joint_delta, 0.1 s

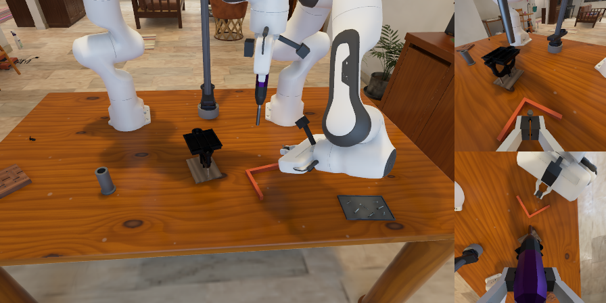R joints 31 15 26 92 -7 74 -17, 440 150 385, 0 0 -100, 96 -26 0, 32. L joints -2 30 0 113 40 97 20, 496 234 161, -66 -66 -36, -68 73 -7, 2. Camera 1118 3 669, -78 6 -63, 7 100 1

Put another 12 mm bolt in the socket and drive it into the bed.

R500499500500501500500492 L499519523504548552530498
